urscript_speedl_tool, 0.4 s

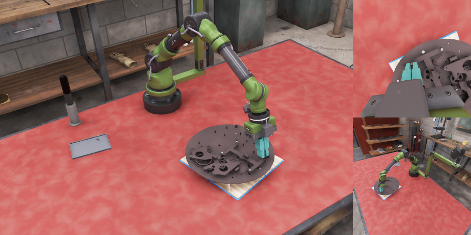R 239 847 934, 12 97 -21, -88 1 -47, 6. Camera 917, -4 59 81, 100 6 0

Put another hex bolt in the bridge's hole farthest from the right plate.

speedl(in_tool([0.000, 0.000, 0.003, 0.00, 0.00, 0.00]), a=5)
rq_move(255)
